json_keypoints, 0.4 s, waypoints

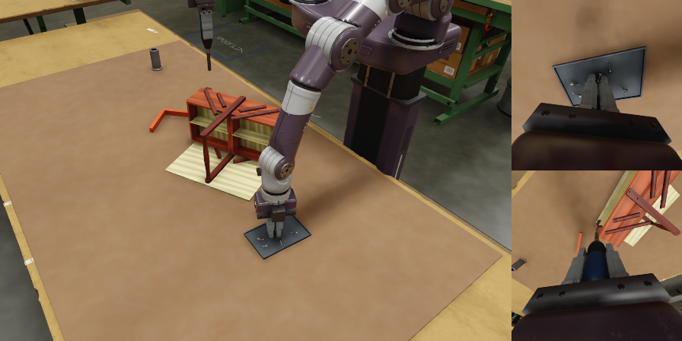R 360 -308 348, -1 0 -100, 37 93 0, 34. L 494 196 18, 0 0 -100, -89 45 0, 8. Base. Camera 944 729 802, -45 -62 -64, -80 59 0
{"right": {"points": [360.8, -308.6, 468.4, 349.9, -333.1, 348.4, 370.2, -282.8, 348.5]}, "left": {"points": [493.7, 195.6, 137.8, 481.6, 202.6, 17.8, 506.8, 189.8, 17.9]}, "base": [0.0, 0.0, 0.000]}

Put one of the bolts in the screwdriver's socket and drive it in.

{"right": {"points": [360.5, -308.3, 469.5, 356.1, -317.0, 349.5, 363.6, -298.5, 349.5]}, "left": {"points": [493.5, 195.8, 137.9, 480.7, 203.2, 17.9, 507.5, 189.6, 17.9]}}
